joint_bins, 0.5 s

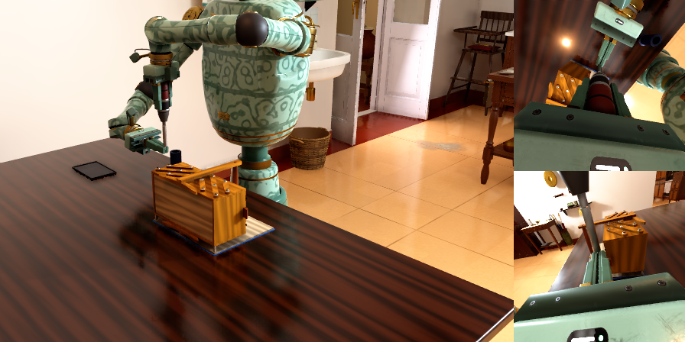R joints 39 19 -54 76 140 -63 106, 444 56 173, -9 99 -12, 100 9 0, 2. L joints 108 23 -99 101 -110 100 -30, 443 66 316, 0 0 -100, -97 -26 0, 35. Torso joints 370. Base. Camera 1432 1478 757, -65 -67 -36, -72 70 1

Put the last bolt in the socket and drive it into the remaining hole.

129 129 128 132 127 130 130 0 128 128 128 128 128 128 128 59 128 128 128 128
